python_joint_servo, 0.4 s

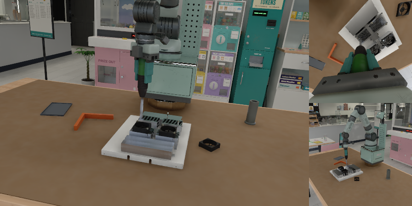R joints -5 23 -9 129 7 29 21, 361 -47 214, 0 0 -100, 51 86 0, 37. Camera 1210 152 428, -93 -17 -33, -20 98 7
arm.servo_j([-0.083, 0.395, -0.153, 2.251, 0.124, 0.504, 0.366])
arm.gripper.move(0.037)

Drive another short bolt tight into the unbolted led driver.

arm.servo_j([-0.080, 0.400, -0.150, 2.254, 0.127, 0.493, 0.362])
arm.gripper.move(0.000)
